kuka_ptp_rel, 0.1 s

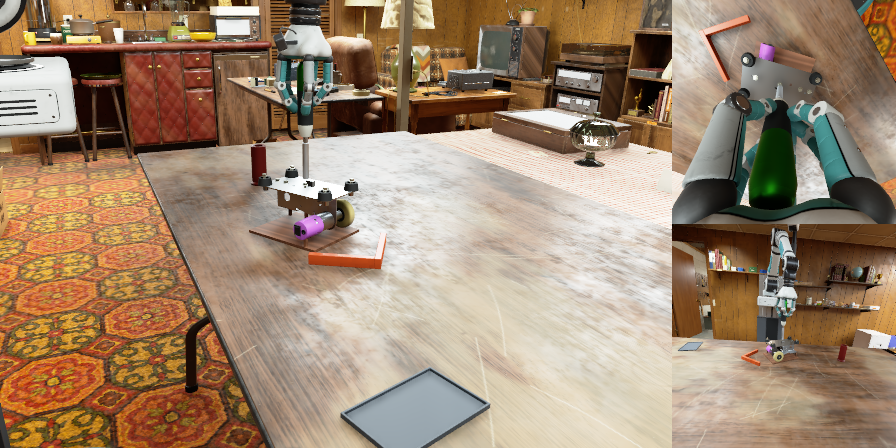R joints -13 30 102 -1 52 -66, 573 116 259, -5 -2 -100, 18 98 -3, 20, tips 0 -28 148, 17 -4 146, 10 8 143, 0 13 143, -12 10 139. Torso joints 755. Base. Camera 171 -961 437, 38 86 -35, 92 -40 0

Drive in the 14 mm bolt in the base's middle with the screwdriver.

PTP_REL {A1 0.02, A2 0.10, A3 0.13, A4 0.00, A5 -0.23, A6 -0.01}
GRIP(4.7)
SET_middle({middle_x -0.9, middle_y 1.0, middle_z 0.0})
